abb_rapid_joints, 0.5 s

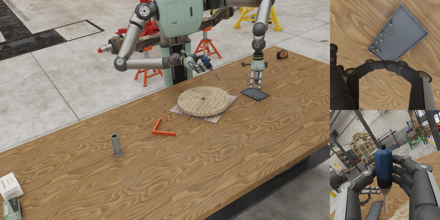R joints 27 41 -70 124 39 -20 145, 567 -16 1040, 86 50 14, 50 -73 -46, 25, tips 0 -23 145, 23 21 147, 0 20 146, -23 19 146. L joints 95 49 -113 93 -62 -1 97, 585 295 844, 15 -7 -99, -78 61 -16, 0, tips 0 9 129, 23 -91 137, 0 -5 131, -23 -92 138. Torso joints 716. Base. Camera 2112 -591 1801, -83 17 -53, 27 96 -11
T_ROB_R: MoveAbsJ [27.3,40.8,-70.2,123.7,38.8,-20.0,145.2], vmax, fine, tool0;
T_ROB_R: g_MoveTo 24.8;
T_ROB_R: Set_thumb [0.0,-22.9,144.7];
T_ROB_R: Set_index [23.0,20.7,146.8];
T_ROB_R: Set_middle [0.0,19.6,146.0];
T_ROB_R: Set_ring [-23.0,18.6,145.5];
T_ROB_L: MoveAbsJ [95.3,48.6,-112.7,93.3,-62.2,-1.0,96.9], vmax, fine, tool0;
T_ROB_L: g_MoveTo 0.0;
T_ROB_L: Set_thumb [0.0,8.6,128.8];
T_ROB_L: Set_index [23.0,-91.5,137.3];
T_ROB_L: Set_middle [0.0,-4.5,130.8];
T_ROB_L: Set_ring [-23.0,-91.7,137.8];
Set_torso [715.9];
Set_base [0.0,0.0,0.0];

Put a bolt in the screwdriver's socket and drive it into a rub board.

T_ROB_R: MoveAbsJ [27.2,40.7,-70.3,123.4,38.9,-19.6,145.2], vmax, fine, tool0;
T_ROB_R: g_MoveTo 10.1;
T_ROB_R: Set_thumb [0.0,8.3,130.5];
T_ROB_R: Set_index [23.0,2.1,140.6];
T_ROB_R: Set_middle [0.0,0.8,138.3];
T_ROB_R: Set_ring [-23.0,0.0,138.0];
T_ROB_L: MoveAbsJ [97.2,54.0,-117.1,99.6,-46.7,7.0,54.4], vmax, fine, tool0;
T_ROB_L: Set_thumb [0.0,5.5,126.5];
T_ROB_L: Set_index [23.0,-91.6,137.2];
T_ROB_L: Set_middle [0.0,0.3,128.5];
T_ROB_L: Set_ring [-23.0,-91.4,138.0];
Set_torso [718.9];
Set_base [0.1,-0.1,0.0];
